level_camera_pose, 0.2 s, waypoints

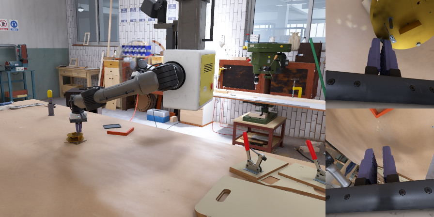R -178 292 1917, -17 80 -57, 62 54 57, 14. L -491 498 1616, 0 100 0, -92 0 -40, 5. Base. Camera 557, 0 22 98, 100 -1 0
R455573729483580443562554557014 L377624654500600500408500460005 B500500500

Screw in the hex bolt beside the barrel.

L379624654500600500400500495006
